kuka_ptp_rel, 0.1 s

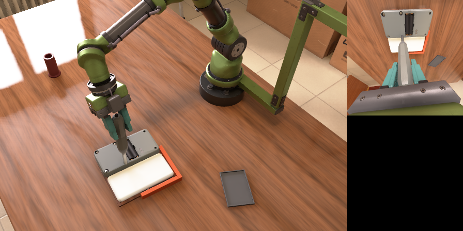R joints 1 27 4 82 -4 86 -122, 463 90 199, -2 36 -93, -100 -4 1, 34. Camera 687 625 912, -39 -52 -76, -80 59 0

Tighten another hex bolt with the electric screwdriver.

GRIP(23.6)
